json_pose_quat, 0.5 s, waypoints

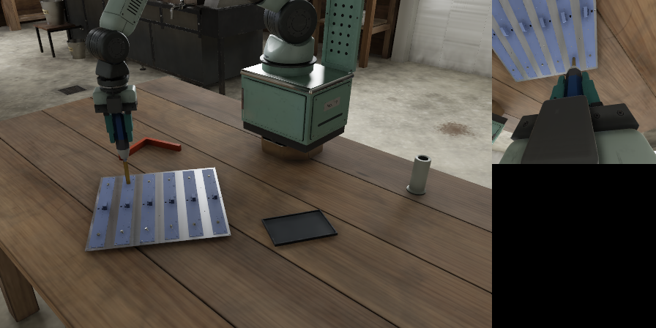R 488 -157 147, 1 1 -100, 81 -58 0, 31. Camera 975 748 609, -63 -61 -48, -70 72 0
{"arm": {"position": [0.488, -0.157, 0.147], "rotation": [0.002, -0.890, -0.456, -0.004], "gripper": 0.031}}

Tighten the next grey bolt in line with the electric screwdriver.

{"arm": {"position": [0.486, -0.158, 0.145], "rotation": [-0.007, -0.890, -0.455, -0.002], "gripper": 0.000}}
